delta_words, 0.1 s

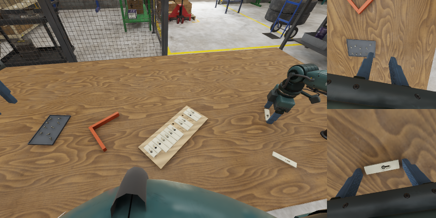R 470 474 430, 1 100 4, -35 4 -94, 86. L -396 246 251, 1 100 0, -19 0 -98, 34. Base. Camera 490, 0 72 69, 100 0 0

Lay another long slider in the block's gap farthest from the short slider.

R right 1 down 1 B500500500
